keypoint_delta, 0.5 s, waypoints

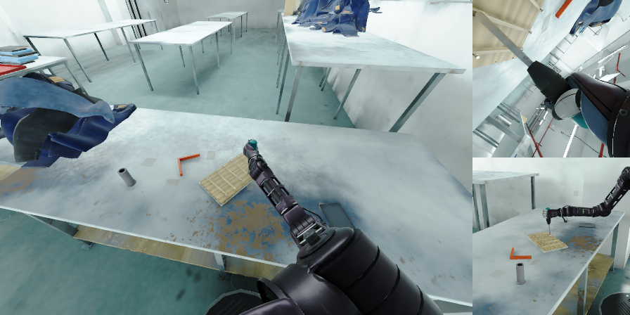R 94 521 605, 50 13 85, -86 6 50, 0, tips 15 37 101, 17 43 103, 4 39 101, -10 38 100, -23 51 92. Base. Head -34 44. Camera 693, 0 70 71, 100 0 0

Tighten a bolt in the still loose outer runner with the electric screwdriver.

R515490527495547491494547491t505520491i499480489m500500500r499502501l500499500
